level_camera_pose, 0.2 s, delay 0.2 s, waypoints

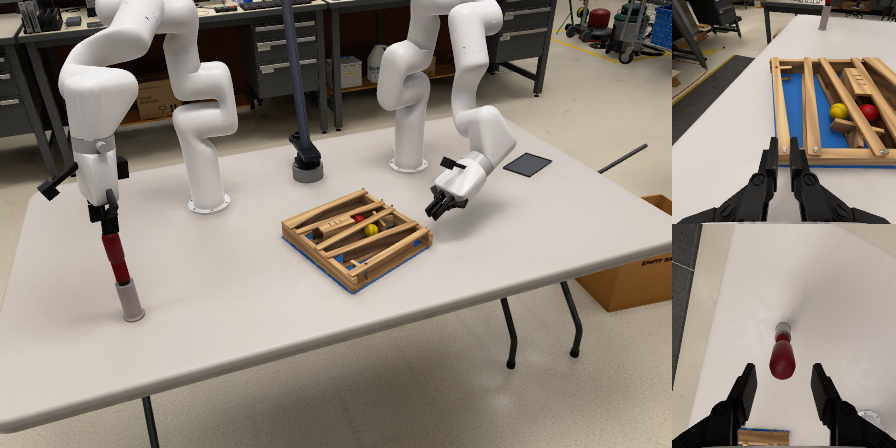R -493 571 956, -11 99 -9, -65 0 76, 58. L 229 732 1216, -71 47 -52, -59 -1 81, 12. Camera 833, -2 53 85, 100 4 0
R377643489489599491435500576058 L557683554429547448441499581012

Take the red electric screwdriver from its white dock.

R377643489489599492435499576058 L562678558436560453441499580012
